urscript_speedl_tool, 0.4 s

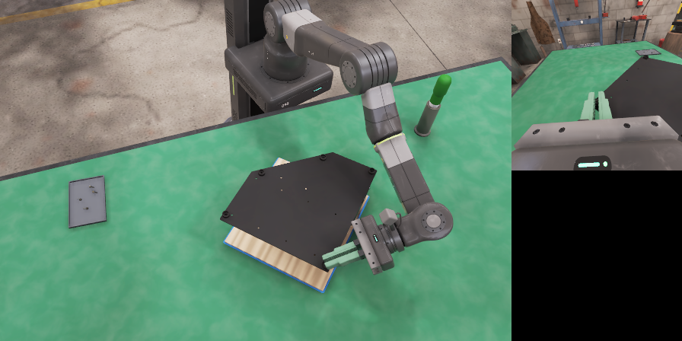R 155 909 411, -91 35 -23, -25 -1 97, 6. Camera 1057, 0 81 58, 100 0 0

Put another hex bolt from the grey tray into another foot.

speedl(in_tool([0.000, 0.000, 0.000, 0.00, 0.00, -0.01]), a=5)
rq_move(219)
